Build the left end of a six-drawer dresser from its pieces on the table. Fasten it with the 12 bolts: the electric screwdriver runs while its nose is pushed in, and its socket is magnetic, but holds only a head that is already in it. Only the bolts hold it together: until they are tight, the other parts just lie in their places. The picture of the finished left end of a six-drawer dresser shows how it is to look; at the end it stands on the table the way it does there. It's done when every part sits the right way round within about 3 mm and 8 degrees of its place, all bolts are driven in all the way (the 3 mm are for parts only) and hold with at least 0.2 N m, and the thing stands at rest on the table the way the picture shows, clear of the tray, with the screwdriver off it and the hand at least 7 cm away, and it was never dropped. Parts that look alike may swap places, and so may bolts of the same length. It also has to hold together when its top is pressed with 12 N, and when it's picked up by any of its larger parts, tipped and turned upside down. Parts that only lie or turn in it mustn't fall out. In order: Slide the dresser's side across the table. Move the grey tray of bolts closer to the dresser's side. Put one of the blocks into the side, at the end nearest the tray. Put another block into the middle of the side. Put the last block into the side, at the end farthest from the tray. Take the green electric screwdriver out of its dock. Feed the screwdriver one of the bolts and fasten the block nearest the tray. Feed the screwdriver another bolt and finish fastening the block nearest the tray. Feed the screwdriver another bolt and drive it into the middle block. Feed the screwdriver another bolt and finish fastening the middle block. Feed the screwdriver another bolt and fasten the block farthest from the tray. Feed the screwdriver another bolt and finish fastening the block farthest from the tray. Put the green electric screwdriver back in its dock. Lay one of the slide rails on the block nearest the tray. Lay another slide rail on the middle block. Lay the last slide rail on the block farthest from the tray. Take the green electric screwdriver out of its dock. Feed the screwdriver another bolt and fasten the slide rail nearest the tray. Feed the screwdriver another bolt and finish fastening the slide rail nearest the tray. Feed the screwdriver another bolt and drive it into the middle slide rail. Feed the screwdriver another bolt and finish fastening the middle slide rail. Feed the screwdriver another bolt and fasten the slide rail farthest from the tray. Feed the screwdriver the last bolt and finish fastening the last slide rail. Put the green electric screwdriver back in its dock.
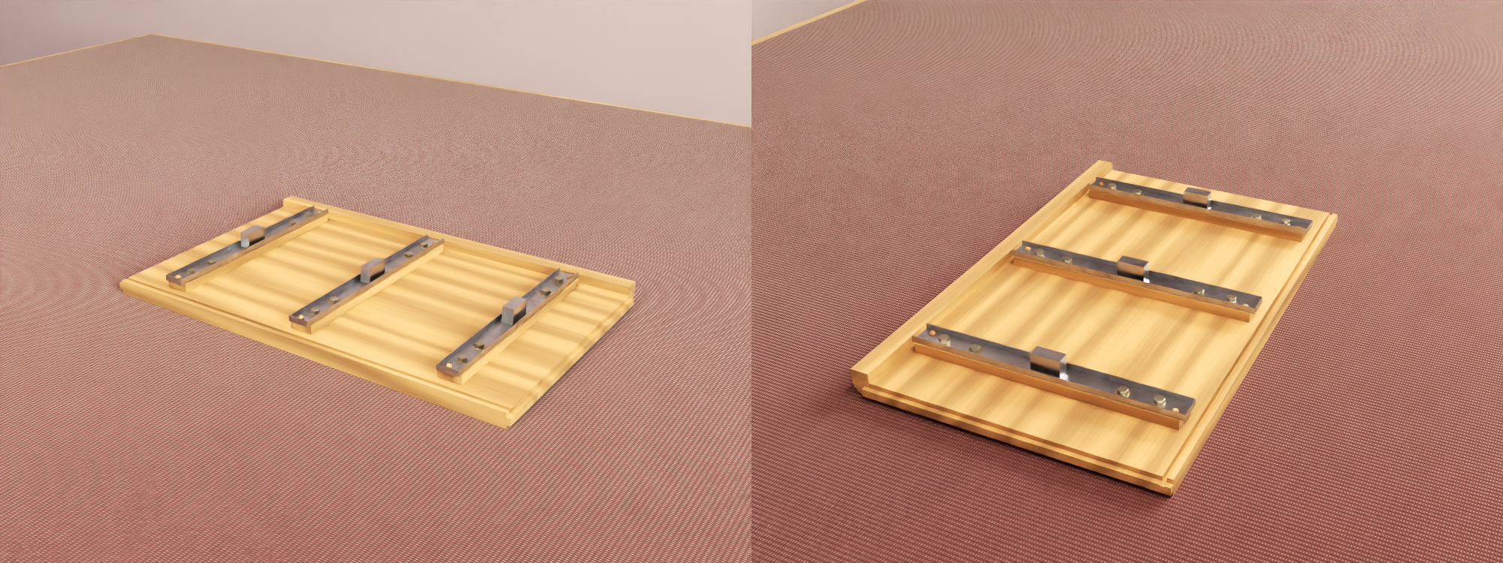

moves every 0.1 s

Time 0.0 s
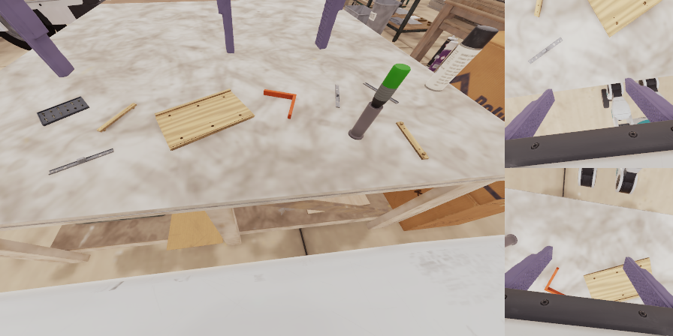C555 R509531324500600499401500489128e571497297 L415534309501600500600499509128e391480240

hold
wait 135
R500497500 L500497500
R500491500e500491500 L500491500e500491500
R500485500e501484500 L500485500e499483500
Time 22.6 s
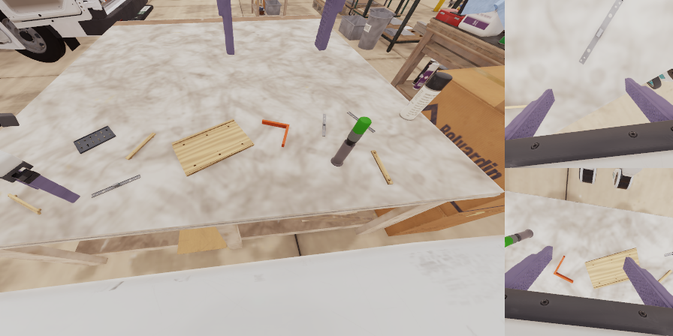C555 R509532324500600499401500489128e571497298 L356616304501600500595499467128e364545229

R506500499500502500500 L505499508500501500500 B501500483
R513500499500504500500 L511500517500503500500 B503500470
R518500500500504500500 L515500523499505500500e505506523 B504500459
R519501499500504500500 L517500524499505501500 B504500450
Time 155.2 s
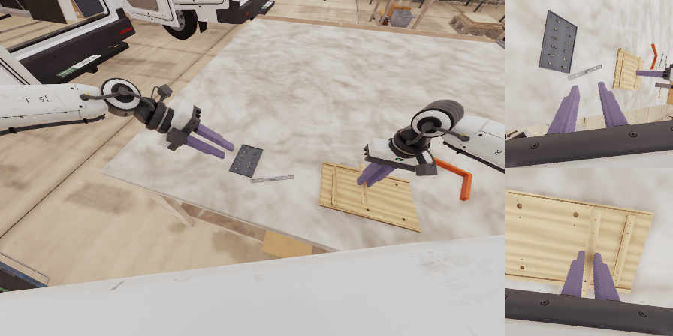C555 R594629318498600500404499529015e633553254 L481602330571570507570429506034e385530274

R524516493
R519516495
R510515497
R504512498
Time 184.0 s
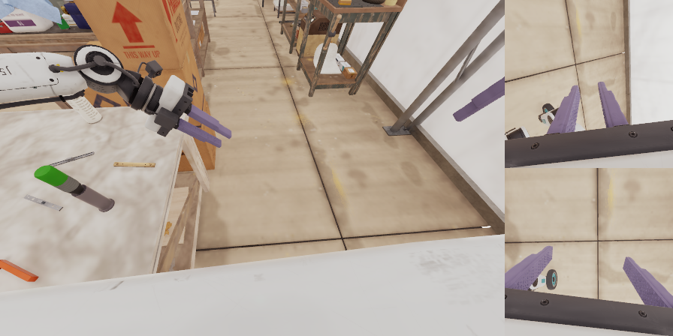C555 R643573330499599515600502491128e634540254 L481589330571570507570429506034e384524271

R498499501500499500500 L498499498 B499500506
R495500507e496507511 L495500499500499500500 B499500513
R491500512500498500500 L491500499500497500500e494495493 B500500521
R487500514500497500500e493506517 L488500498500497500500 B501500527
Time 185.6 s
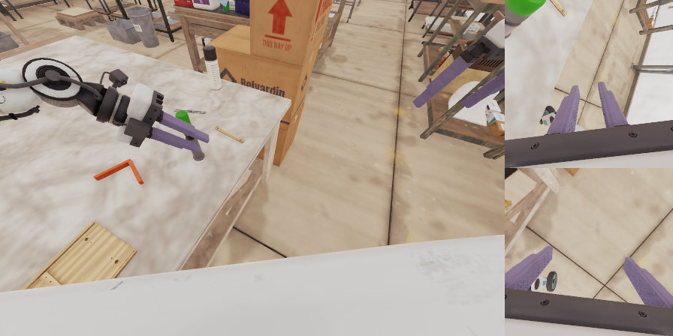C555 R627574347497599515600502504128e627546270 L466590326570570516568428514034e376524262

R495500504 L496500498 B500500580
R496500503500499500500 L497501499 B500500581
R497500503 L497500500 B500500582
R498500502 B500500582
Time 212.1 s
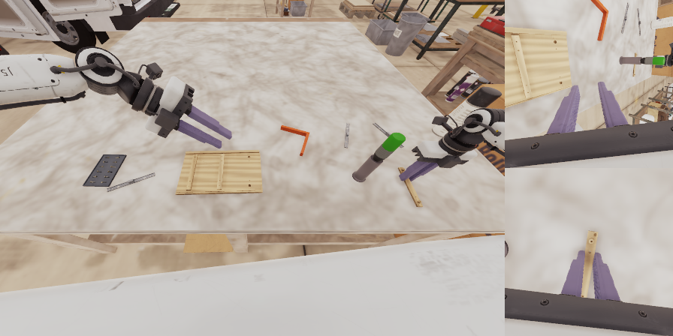C555 R644640329500600501600500491015e631557257 L481589329572569506569428510034e384524272

R500483500 L499505495489494498500
R500474500 L499507493484491497500
R499464499 L498508490480488496500
R500457499 L498508489478487495500
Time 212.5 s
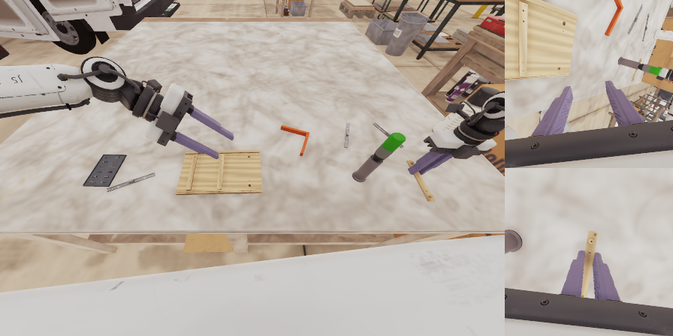C555 R644627329501600501600499491015e633552255 L480592325575566499562431539060e384526272

R501452500 L498508489477487495500e499505499
R501450500e502488501 L499507490477487496500
R500450499 L500506491476487496500
R499450499 L500506491476487496500
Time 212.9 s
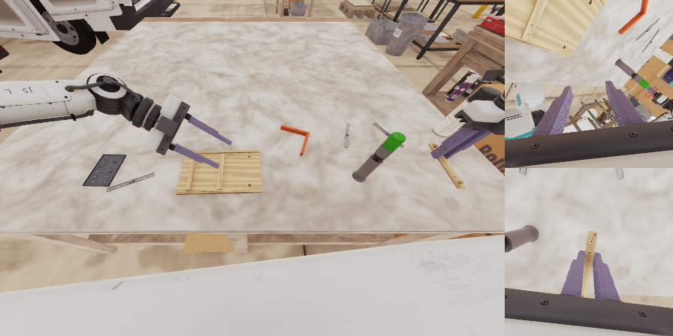C555 R644604328500600501600500490015e634546255 L480595320580560491546449573060e384528272

R499451501 L500505492476487496500
R496453502 L499504493476487496500
R489459500499500502500 L499503493476488496500
R479467499499500503500e497494509 L499503494476488496500
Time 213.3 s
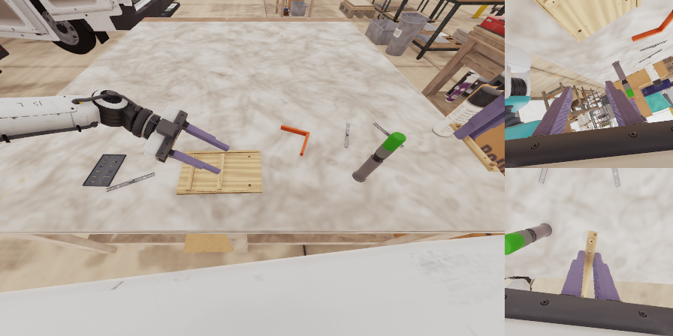C555 R640584329499600501600502490015e632544260 L480596317585550487527479594060e383531271

R469475499500500504500 L499502495475488496500
R461481498500499505500e500491500 L499502495475489496500e499506500
R454486498500499506500e501490499 L499502496476489496500
R451490498500500507500 L498502498477489496500
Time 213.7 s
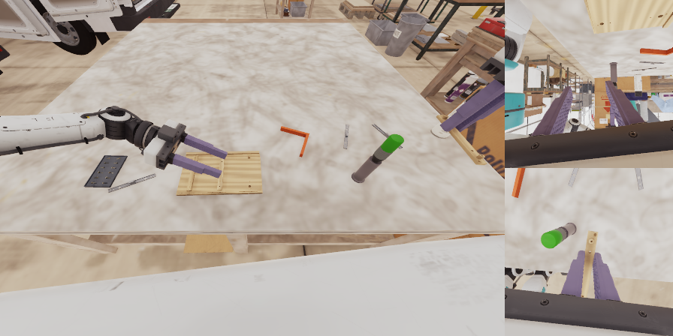C555 R622577328492600501599508491015e632542261 L480598315591540485509515598060e382536271

R449492497499499507500 L497501499476489496500e499506499
R448494496499499507500 L498499500476489496500
R448499496500499508500 L497501500476490495500
R448501496500499508500 L496501501476490495500
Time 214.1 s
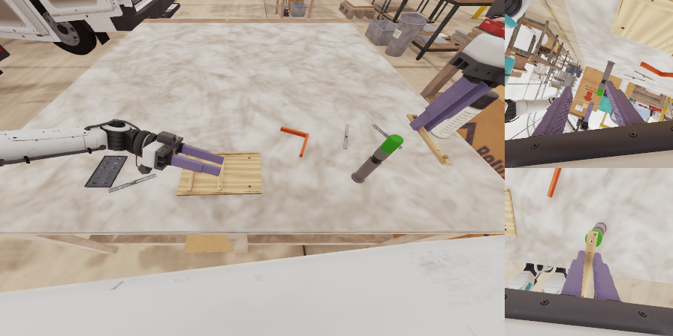C555 R599576326482598501598518493015e631543263 L479599315595528488496551586060e382540271

R448500496500500508500 L496500503476490495500
R449500496499500507500 L496500503476490495500e499505499
R449501497499499507500e494504512 L495500503475491495500
R449501498500499507500 L495500505475491494500e496513494
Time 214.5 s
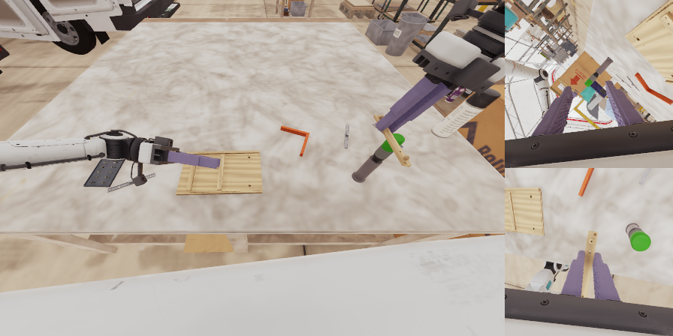C555 R577575325473596500596527493015e629545267 L477597317598517493490580559060e381542270

R449500499500499508500 L493500506476491494500
R448502499500499509500e491507513 L491501507476491494500
R449505500500499511500 L491501509476491493500
R450510501501499515500 L492503508477492493500
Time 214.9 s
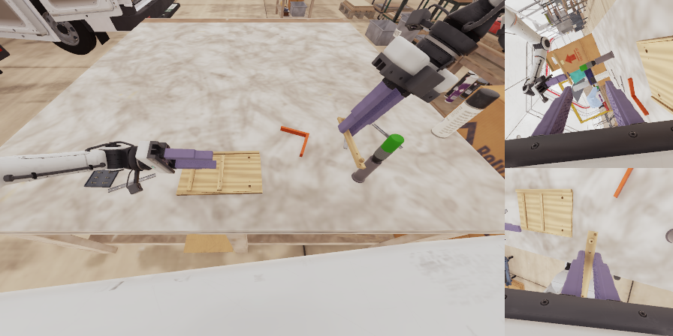C555 R553577324459591500591541495015e625549274 L473598321600506503493597524060e380547268

R450514503501498519500 L492502507480493494500
R451516504501498522500 L493501506485494496500
R451518505501498524500 L496502503490496497500
R451519505501497526500 L498501502494498498500
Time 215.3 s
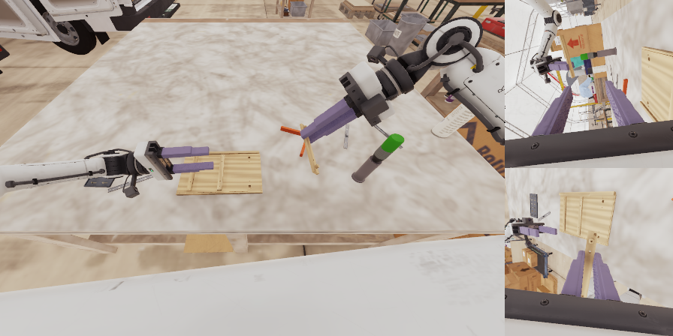C555 R531584326431572498572569498015e623558273 L470599323600501509499600503060e379549266

R451519505501497526500 L499500501497499499500
R452519506501498526500
R452518505500499525500
R453518505500498525500e475542500
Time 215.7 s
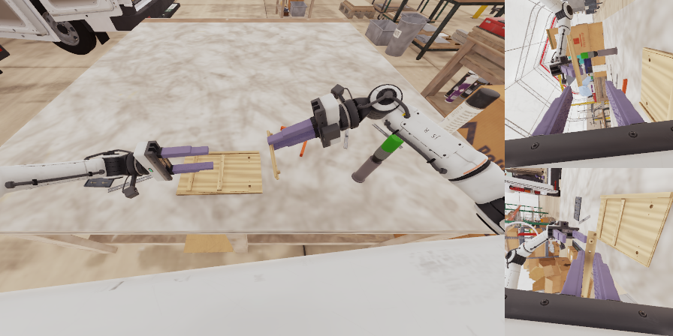C555 R509592328409540494540592501015e616574272 L470598324599501510499600501060e379549266

R455517504500498525500
R458515503499499523500
R463513502499499519500
R471511501500499515500
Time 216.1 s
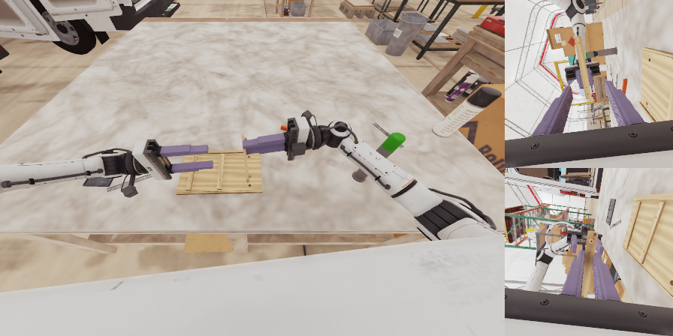C555 R491597329401508491508600500015e600590272 L470597324599501510499600501060e379549266

R481508502500499510500
R490504501500500506500
R496502500
L500500500
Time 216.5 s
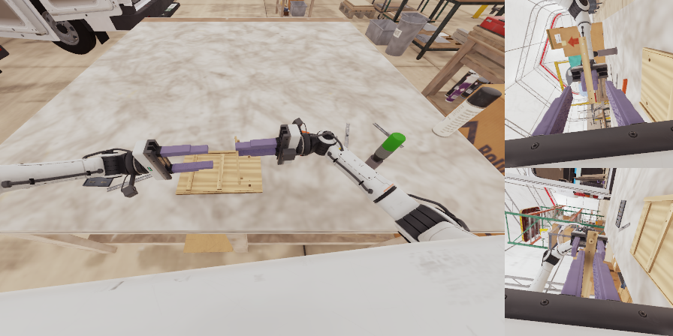C555 R487598329400500491500600500015e592595272 L470597324599501510499600501060e379549266

hold
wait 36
L501500500500500500470
L504500499
L509500498500500499500
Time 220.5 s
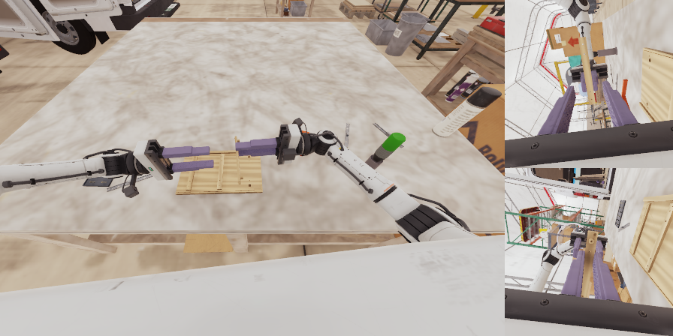C555 R487598329400500491500600500015e593595272 L471597323599501510499600501039e379549266

L517500497500499497500e504504504
L523499497501499496500
L525499497501499497500
L523499498500499497500
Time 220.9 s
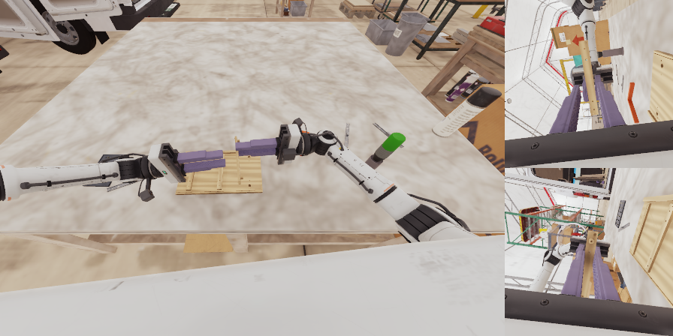C555 R487598329400500491500600500015e592595272 L481597322599496511504600502030e381552268

L519500499500499498500
L515500500
L511500500
L509500501
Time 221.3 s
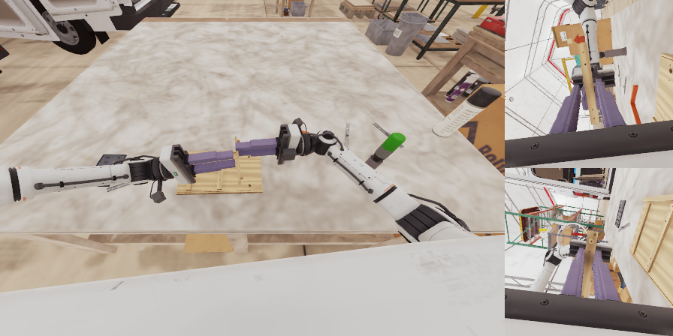C555 R487598329400500491500600500015e592595272 L488597322599494512506600502030e383554270

L506500501
L503500501
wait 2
L500500500500500500470
hold
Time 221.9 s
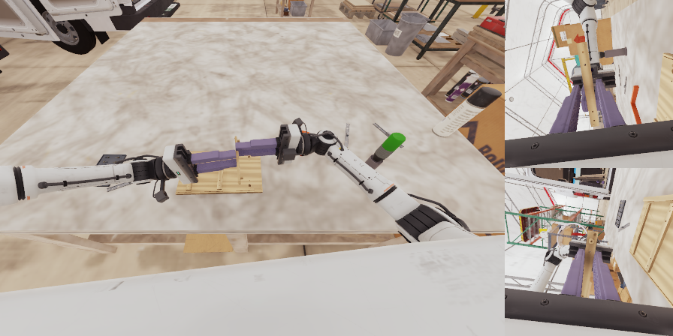C555 R487598329400500491500600500015e592595272 L489597322599494512506600502030e384555270

hold
hold
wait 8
R500500500500500500519
hold
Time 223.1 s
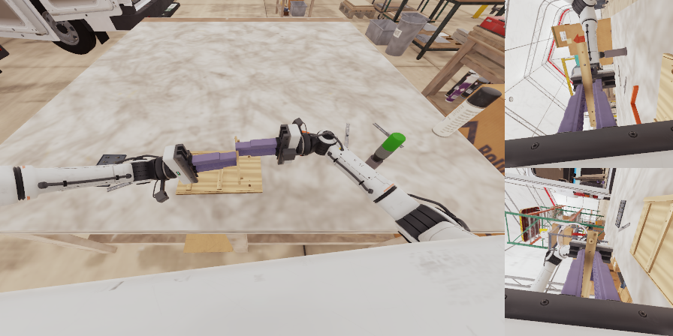C555 R487598329400500491500600500015e592595272 L489597322599494512505600502015e384555270

hold
hold
hold
R503500501
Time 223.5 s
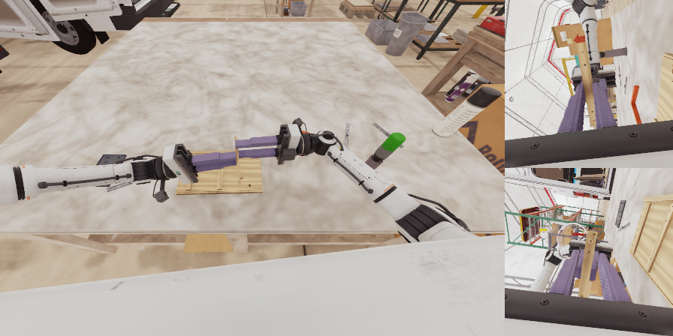C555 R488598329400500491500600500034e592595272 L489597322599494512506600502015e384555270

R506500501
R513500502
R519500503
R522500503
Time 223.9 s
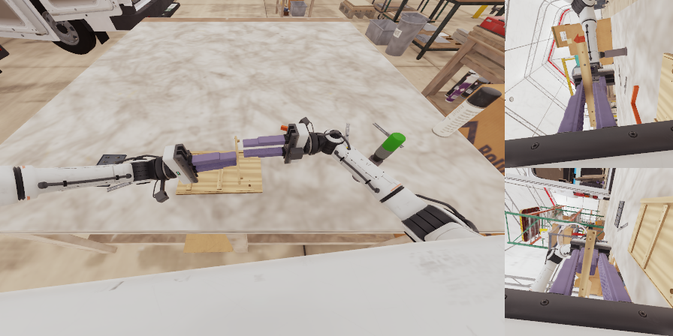C555 R494598330400500491500600501034e595594271 L489597322599494512506600502015e384555270

R523500503
R518500502
R512501501
R506500500
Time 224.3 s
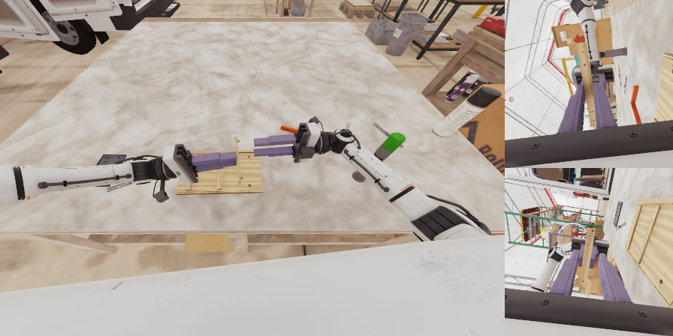C555 R501599331400500491500600500034e598593270 L489597322599494512506600502015e384555270

hold
R500500500
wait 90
R500499500500500500540
R502495500500500499540 L499500499501500500500
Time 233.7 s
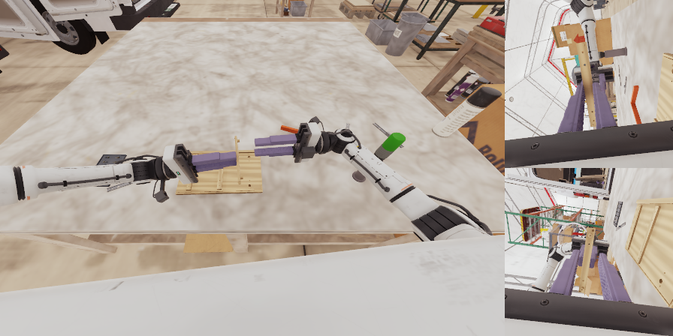C555 R501598331400500491500600500034e599593270 L489597322599494512506600502015e384555270

R505489500500500497540 L497499497503501501500
R509481500501500495540 L499497492507505502500e501492504
R513473500501500494540 L503495488512508504500
R517467501501501492540 L509494483519512506500
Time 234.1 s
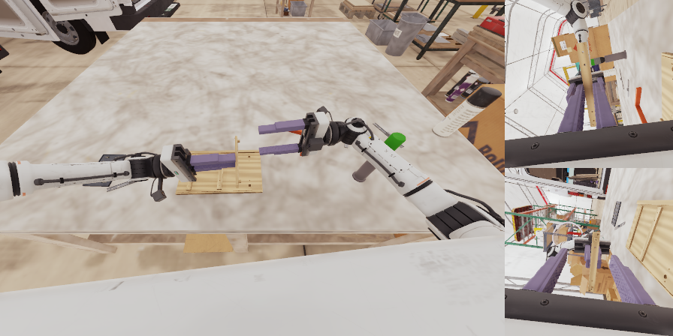C555 R505590331401507491507600501087e605587270 L489596319600497505503599513015e384552271

R520462501501501490540 L513494479525516507500
R523460501501500489519 L515496477528519508500
R526460501501500488500 L515500478529520508500e515481517
R529462501501501487500e517467506 L512506480530521508500
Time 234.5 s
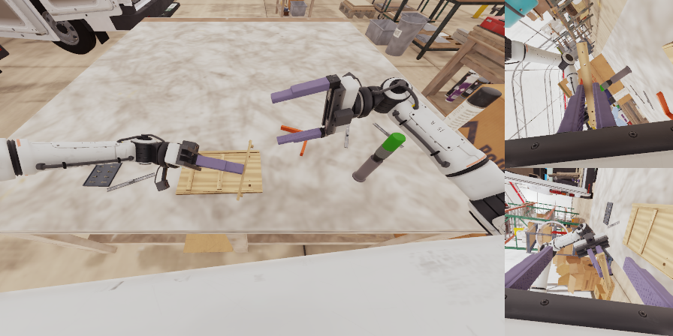C555 R515573332403524493524597503127e615573273 L495595309597512479501585552015e389545277

R532465501501501486500 L508510483530521507500
R535470500501501484500 L505513487530522506500
R539473500501501483500 L502514491529522506500e521482516
R542478499501501482500 L499516494528523506500
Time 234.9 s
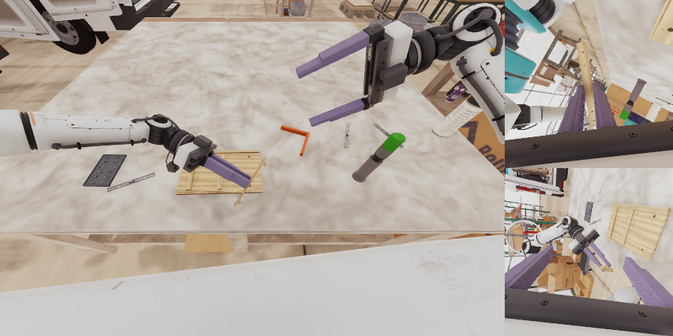C555 R531560332412547495547588503127e621559275 L497601302584535459518554582015e397539284

R545483499501501480500 L496517498529523506500
R547487499501501479500 L494518502528524506500
R548488499501501478500 L492517507527524507500
R550493498501501477500 L491516511526524507500
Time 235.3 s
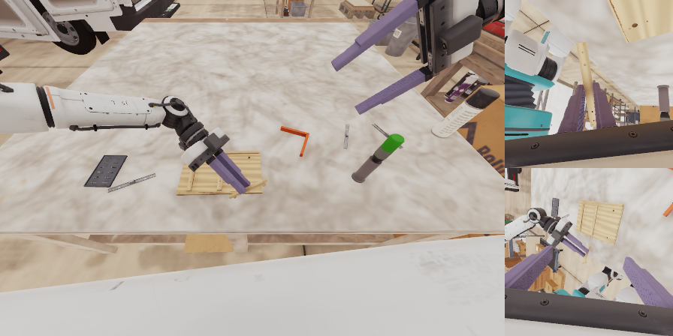C555 R552554331432573498573568503127e623547277 L495610303563562453547519586015e406533289

R551498497501501476500e503473500 L490516515526525506500e524482508
R552505498501501476500e506471494 L489515520525526507500
R553511499500501477500e506476490 L489513525524526508500
R550520499500501478500e508481487 L489513530524526508500e524489506
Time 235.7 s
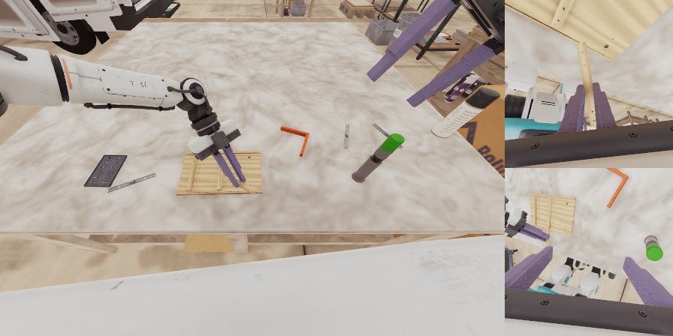C555 R576556330462592500592538502127e625536274 L489617312537584461577495563015e418526293

R546529499500501479500 L489515532524526509500
R540533499501501482500 L489510535523526510500
R534535498501501485500 L490506537522526510500
R529534498500501487500 L493507533519523509500
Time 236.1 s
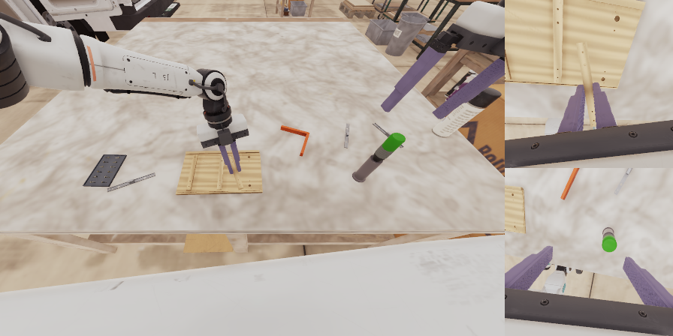C555 R594569329489599501599511500127e629535268 L484621327512598483597492524015e428521294

R522529499500501490500 L495505530515518508500e514500502
R514520500500500493500 L497504521511512506500
R508511499500500496500 L499503512507508503500
R503505499 L500501506
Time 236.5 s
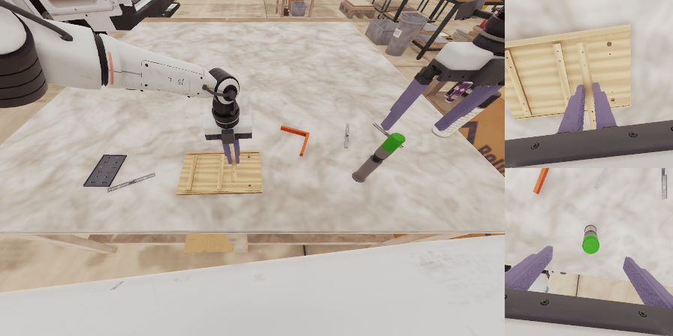C555 R602578329500600501600500500127e630536265 L483622337502600499600498502015e433521295

hold
R500500500 L500500500500500500500
hold
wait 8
L499500499
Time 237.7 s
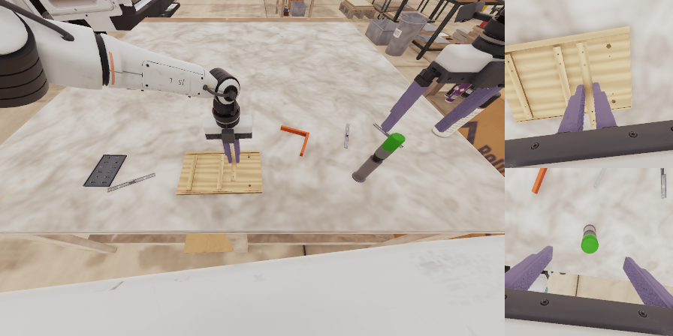C555 R602578329500600501600500499127e630536265 L483622338501600500600499501015e433521295

hold
hold
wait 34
L501501500
L505503500
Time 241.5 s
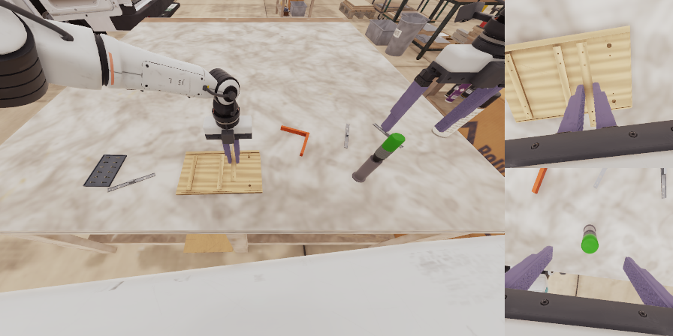C555 R602578329500600501600500499127e630536265 L483623338502600500600498501015e433521295

L510506500
L518509501
L524513502
L524516502
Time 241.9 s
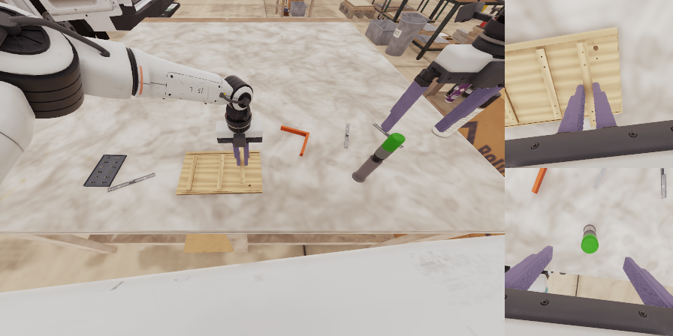C555 R602578329500600501600500499127e630536265 L491628338501600499600499501015e439525296

L521516501
L513515501501500500500
L505513501
L501509500e498511501
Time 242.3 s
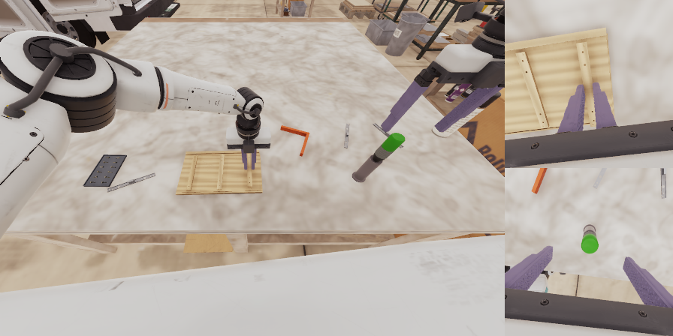C555 R602578329500600501600500499127e630536265 L496634338501600500600499501015e446531297

L499505500
hold
hold
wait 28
L500501500
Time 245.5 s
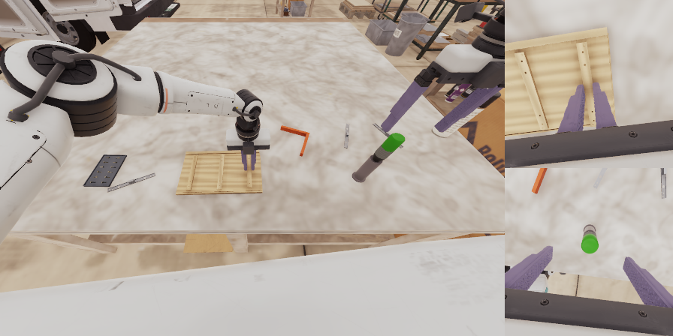C555 R602579329500600501600500499127e630536265 L496635338501600500600499501015e445533297

L501503500
L501504500
L500504499
hold
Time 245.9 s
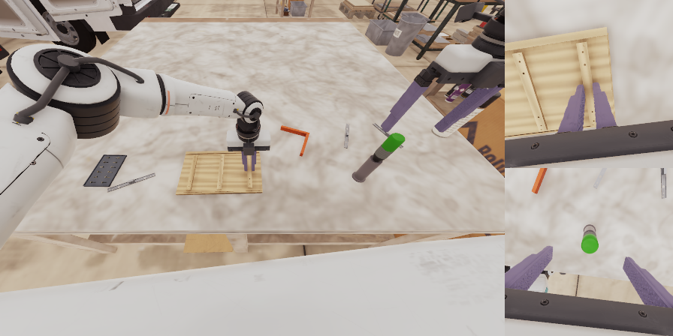C555 R602579329500600501600500499127e630536265 L496636338501600500600499501015e445534297

L500502499
L500502500
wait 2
L500501500
hold
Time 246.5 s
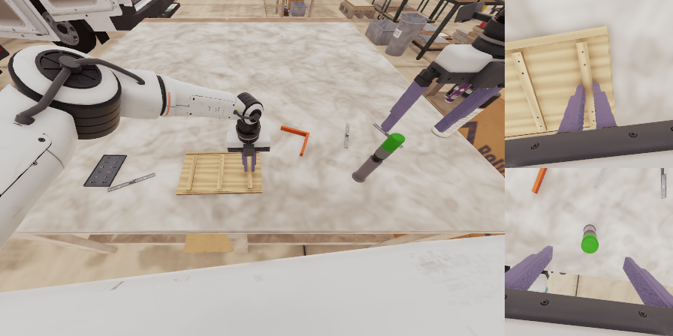C555 R602579329500600501600500499127e630537265 L496637338501600500600499501015e445534297

hold
L500501500
L500502500
L500504500
L500504500
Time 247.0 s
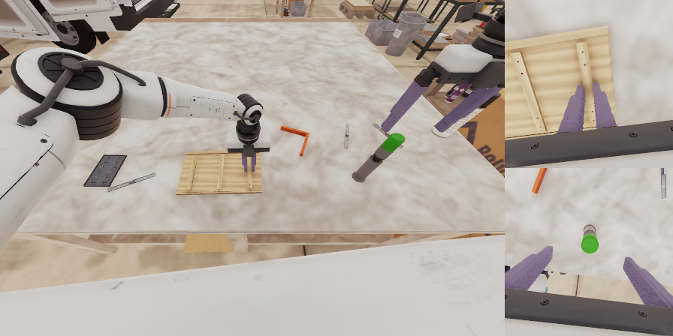C555 R602579329500600501600500499127e630536265 L496638338501600500600499501015e445535297

L500503500
L500502500
L500502500
L500502500
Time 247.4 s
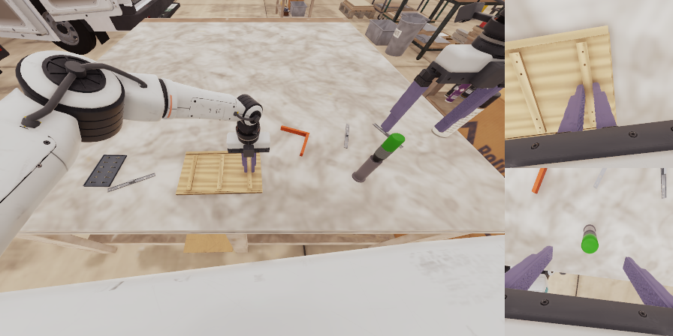C555 R602579329500600501600500499127e630536265 L496638338501600500600499501015e445536297

L500502500
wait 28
L500502500500500500515
hold
hold
hold
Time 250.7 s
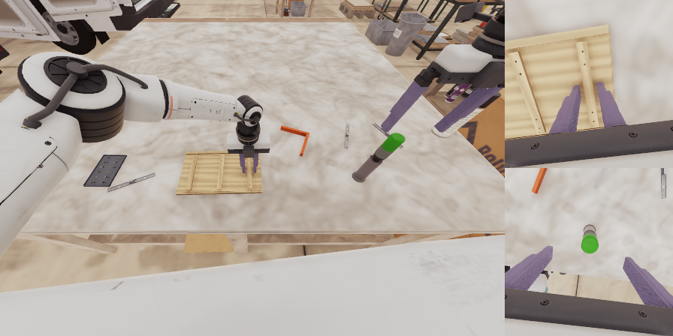C555 R602579329500600501600500499127e630536265 L496639338501600500600499501030e445536297

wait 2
L500499501
L500496501
L501491500500500500540
L500482499500500500540
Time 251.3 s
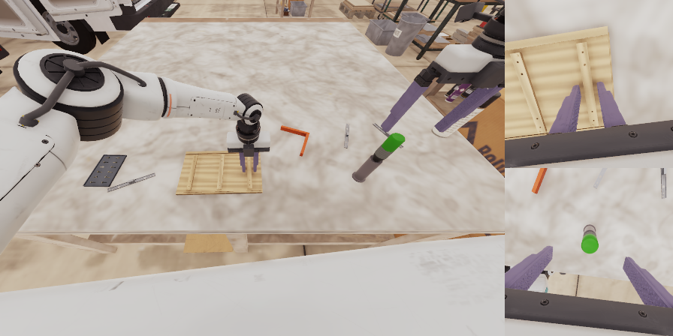C555 R602579329500600501600500499127e630536265 L496637338501600500600499501030e445535297

L500474500500500500540
L500469500500500500540
L501471499500500500540
L501478500500500500523
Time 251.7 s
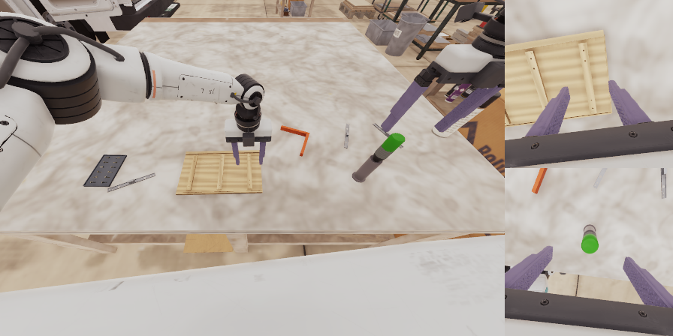C555 R602579329500600501600500499127e630536265 L496624338501600500600499501071e443527296

L499487500
L500494501
hold
hold
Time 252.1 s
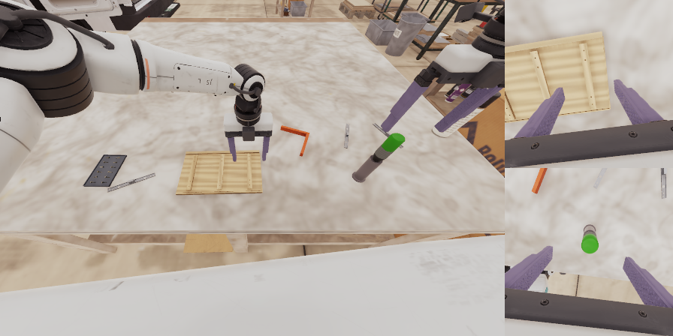C555 R602579329500600501600500499127e630536265 L496620338501600500600499501089e442525296

hold
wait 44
R499499500
hold
R498499501
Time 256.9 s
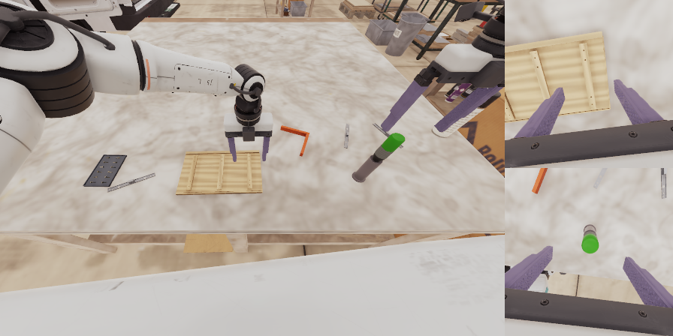C555 R602578329500600501600500499127e630536265 L496621338501600500600499501089e442525296

hold
R499499500
R499500500
R499500500
